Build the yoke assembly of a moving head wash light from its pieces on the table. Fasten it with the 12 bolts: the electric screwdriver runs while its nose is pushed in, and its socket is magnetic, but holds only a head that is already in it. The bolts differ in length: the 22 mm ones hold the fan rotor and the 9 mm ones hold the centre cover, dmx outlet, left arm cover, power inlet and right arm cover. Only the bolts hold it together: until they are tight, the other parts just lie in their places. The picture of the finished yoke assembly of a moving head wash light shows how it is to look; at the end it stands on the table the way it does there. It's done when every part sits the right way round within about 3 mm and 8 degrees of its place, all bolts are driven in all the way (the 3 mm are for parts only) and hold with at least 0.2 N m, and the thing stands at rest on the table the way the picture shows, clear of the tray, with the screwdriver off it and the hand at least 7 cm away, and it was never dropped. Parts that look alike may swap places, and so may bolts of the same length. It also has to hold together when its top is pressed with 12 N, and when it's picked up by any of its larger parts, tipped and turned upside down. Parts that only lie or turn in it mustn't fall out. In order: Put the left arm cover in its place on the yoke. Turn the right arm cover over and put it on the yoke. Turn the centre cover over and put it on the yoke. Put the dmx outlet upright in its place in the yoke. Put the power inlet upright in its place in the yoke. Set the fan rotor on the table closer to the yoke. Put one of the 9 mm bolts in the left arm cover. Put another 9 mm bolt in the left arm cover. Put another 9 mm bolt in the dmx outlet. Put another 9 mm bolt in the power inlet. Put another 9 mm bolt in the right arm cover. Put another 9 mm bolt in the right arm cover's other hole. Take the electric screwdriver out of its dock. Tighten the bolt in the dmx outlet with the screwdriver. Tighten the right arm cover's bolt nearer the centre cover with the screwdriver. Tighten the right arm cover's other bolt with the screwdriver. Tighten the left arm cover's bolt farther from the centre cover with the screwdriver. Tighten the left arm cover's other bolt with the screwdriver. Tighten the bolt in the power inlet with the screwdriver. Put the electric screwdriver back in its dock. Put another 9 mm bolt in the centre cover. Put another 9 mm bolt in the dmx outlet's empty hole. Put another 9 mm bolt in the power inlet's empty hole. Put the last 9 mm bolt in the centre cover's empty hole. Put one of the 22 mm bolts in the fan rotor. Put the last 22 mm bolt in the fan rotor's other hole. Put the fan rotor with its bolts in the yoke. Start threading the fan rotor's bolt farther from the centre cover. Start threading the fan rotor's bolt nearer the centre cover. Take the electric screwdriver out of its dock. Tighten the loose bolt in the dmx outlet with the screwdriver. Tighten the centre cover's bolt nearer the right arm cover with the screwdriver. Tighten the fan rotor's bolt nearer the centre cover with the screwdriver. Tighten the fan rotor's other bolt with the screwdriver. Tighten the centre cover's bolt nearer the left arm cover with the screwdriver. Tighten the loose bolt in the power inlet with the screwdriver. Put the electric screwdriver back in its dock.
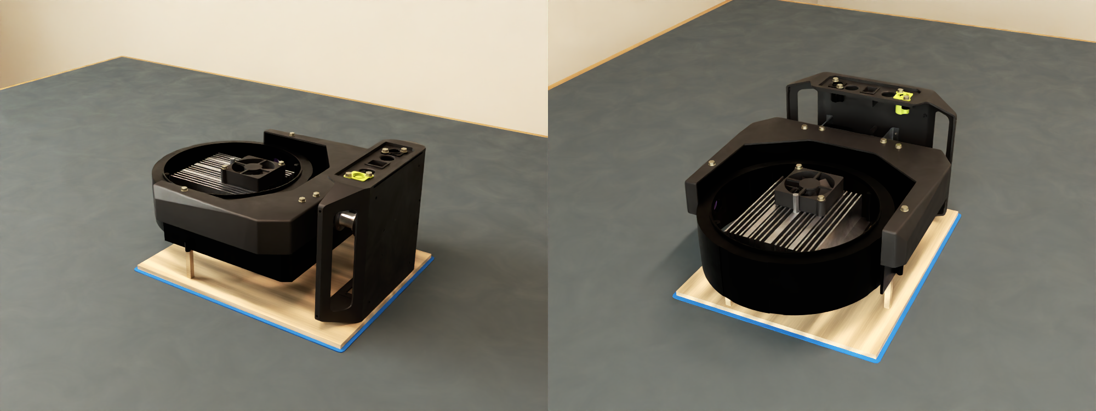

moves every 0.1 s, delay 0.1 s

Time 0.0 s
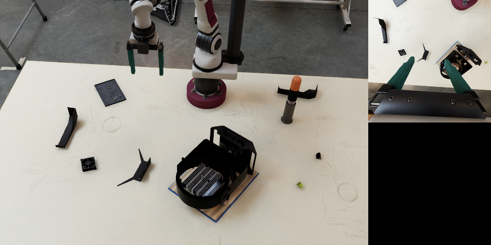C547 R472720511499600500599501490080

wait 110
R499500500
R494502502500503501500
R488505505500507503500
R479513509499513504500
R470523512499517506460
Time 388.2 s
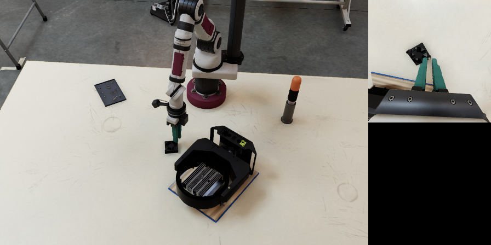C547 R494806516501600499550500587012

R500503500
R500502500
hold
hold
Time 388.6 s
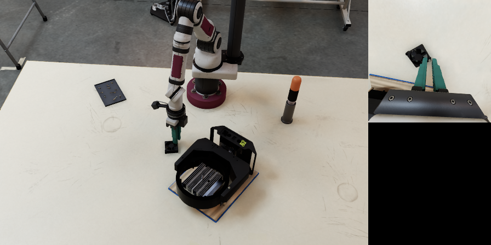C547 R493808516501600499550500587012

R500500500500500500488
hold
hold
hold
hold
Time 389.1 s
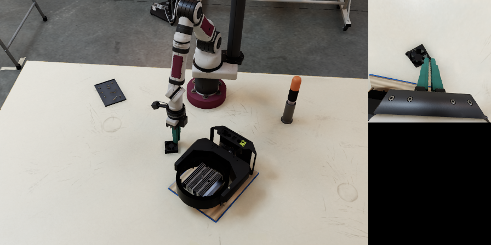C547 R493809516500600499550500587004

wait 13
R500499500
R500495500
R500490500
R500485501
R501481498500497500500
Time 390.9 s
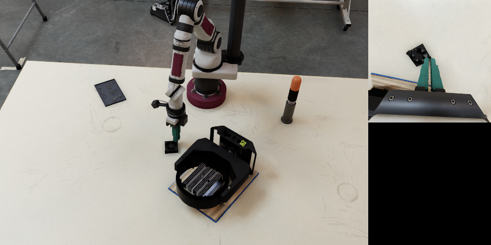C547 R493806516500600499550501587004

R506476489500489501500
R511471480500479502500
R517467476501472501500
R522465475501469500500
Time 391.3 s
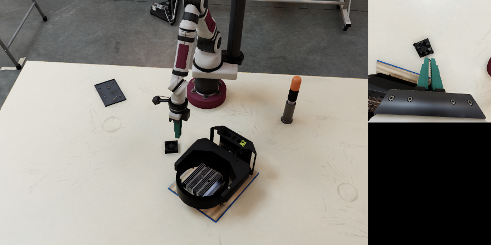C547 R495798513499600499540501592004

R527465476502469499500
R531466476502469498500
R535471474502469496500
R537477473502468496500
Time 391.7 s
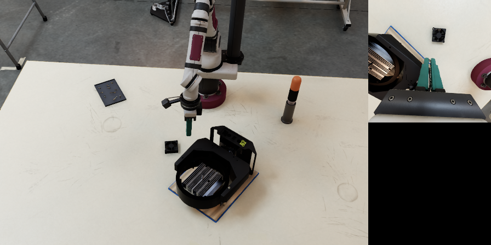C547 R506781502498600501491499600004

R538484471501467496500
R539489469500467496500
R540495468499467497500
R541501468498467498500
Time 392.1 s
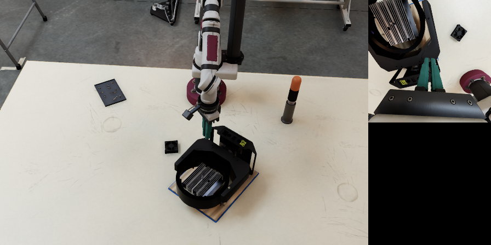C547 R521773489501600504446497584004

R542506469497468499500
R540510472497470499500
R534513478497475499500
R525514485497481499500
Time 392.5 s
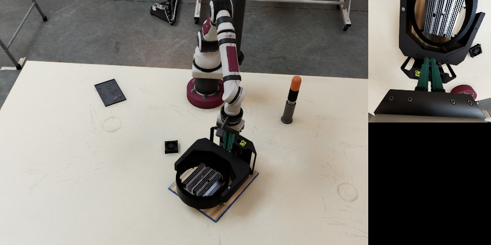C547 R537775477500600503414499551004

R514514492498489499500
R505512497
R501508499
hold
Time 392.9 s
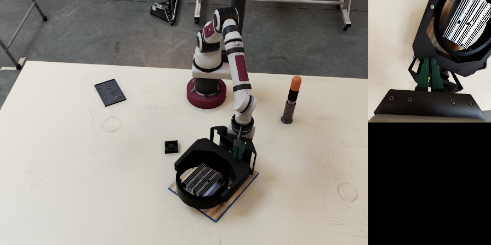C547 R544780472501600500406501535004

hold
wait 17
R500501500
R500502500
R500503500
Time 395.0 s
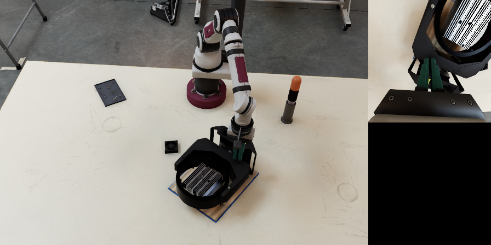C547 R544781472501600500406501535004

hold
R500502500
R500502500
R501502500
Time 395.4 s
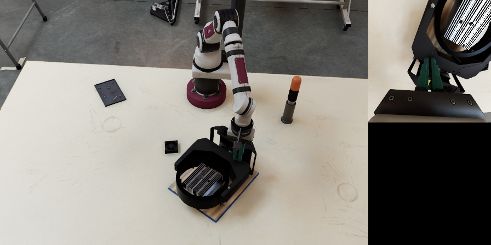C547 R544782472501600500406501535004

R501502501
hold
hold
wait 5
R500500500500497500500
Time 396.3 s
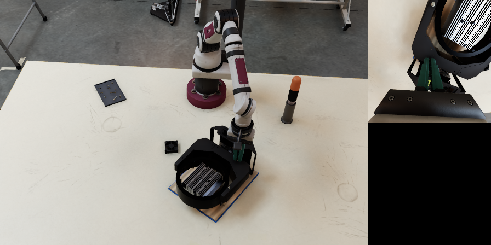C547 R544783473501600500406501535004

R500501500500493500500
R500502500500492500500
hold
hold
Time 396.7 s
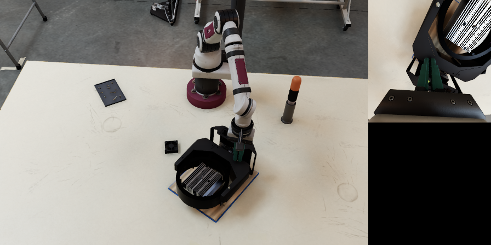C547 R544783472501600500404501527004

R500502499
hold
hold
R500502501
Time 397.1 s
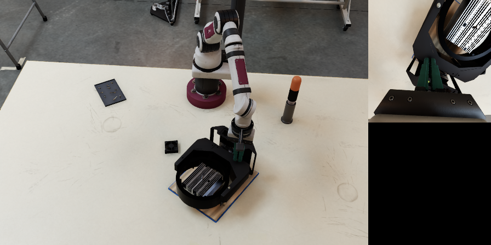C547 R544783472501600500404501527004

hold
R499502501
hold
R499502500
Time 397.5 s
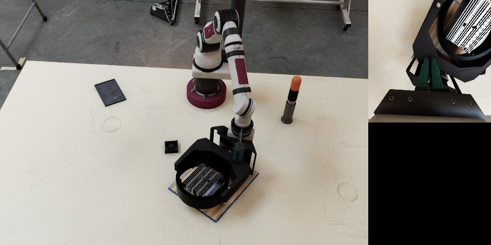C547 R544783472501600500404501527004

R500502500
R500503500500501501500
R500503500500504501500
R500503500500517500500
R500503500500537499500
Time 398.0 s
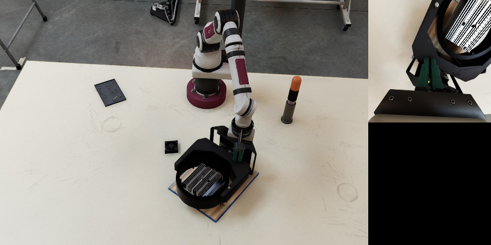C547 R544783472500600500405500532004

R500503500500550500500
R500503500501555500500
R500502500501556500500
R500502500500555500500
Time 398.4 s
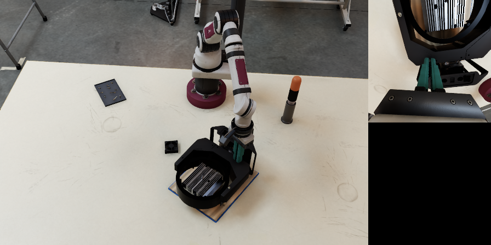C547 R545784473501600500449500586004

R500502500500555500500
R500502500500556500500
R500502500500556500500
R500502500500555500500
